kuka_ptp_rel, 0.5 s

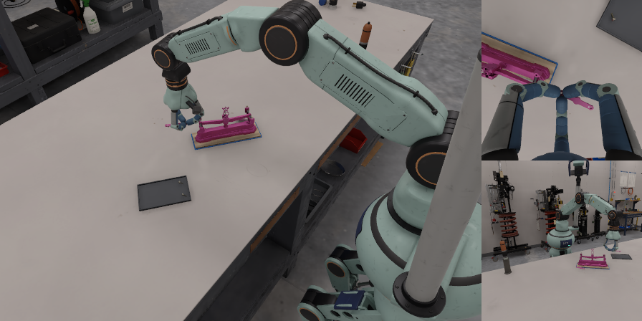R joints -7 51 58 -4 62 -36, 629 66 107, -1 -4 -100, 71 70 -3, 6, tips 0 -11 132, 9 6 132, -9 5 131. Torso joints 253. Base. Camera -17 634 836, 42 -55 -73, -80 -60 -1

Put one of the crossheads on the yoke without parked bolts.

PTP_REL {A1 2.18, A2 1.91, A3 -5.26, A4 -0.86, A5 1.78, A6 -38.63}
GRIP(0.0)
SET_thumb({thumb_x 0.0, thumb_y 0.8, thumb_z -1.1})
SET_index({index_x -1.1, index_y 0.4, index_z -0.9})
